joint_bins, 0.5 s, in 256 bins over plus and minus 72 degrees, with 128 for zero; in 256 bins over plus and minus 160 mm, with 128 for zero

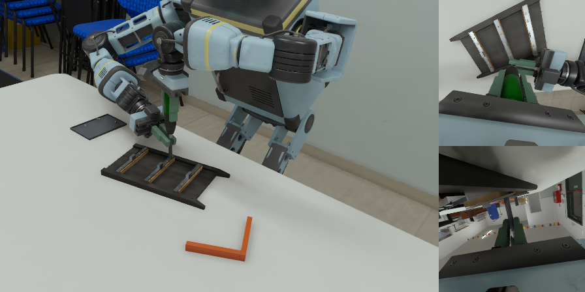R joints 86 42 -86 114 -71 8 -50, 447 26 836, 18 96 -22, -98 19 2, 10. L joints 132 19 -95 104 101 -86 65, 452 29 921, -1 0 -100, -33 -94 0, 31. Torso joints 354. Base. Camera 1242 784 1461, -70 -51 -50, -63 77 8

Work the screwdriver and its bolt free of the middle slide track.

115 115 158 102 159 188 86 0 128 127 128 127 128 128 128 0 128 128 128 128
